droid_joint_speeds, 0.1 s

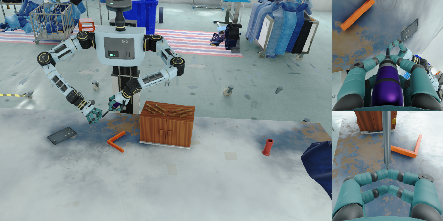R joints 54 58 -93 104 -72 22 -149, 432 -90 827, 20 74 -64, 96 -26 0, 0, tips 19 -5 109, 19 5 109, -19 6 109, -19 -6 109. L joints 77 36 -90 92 -67 59 -29, 453 -2 951, -18 -62 -77, 32 -77 55, 9, tips 18 13 129, 19 -13 130, -19 -6 129, -19 6 130. Torso joints 731. Base. Camera 1777 289 1832, -83 2 -56, -1 100 5

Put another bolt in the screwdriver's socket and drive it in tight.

[0.03, 0.03, -0.04, -0.01, -0.07, 0.03, 0.05, 0.93, 0.000, 0.000, 0.000, 0.000, 0.000, 0.000, 0.000, 0.000, 0.000, 0.000, 0.000, 0.000, 0.21, 0.16, 0.07, 0.12, 0.04, 0.27, 0.02, 1.00, 0.000, 0.000, 0.000, 0.000, 0.000, 0.000, 0.000, 0.000, 0.000, 0.000, 0.000, 0.000, 0.000, 0.000, 0.000, 0.00]
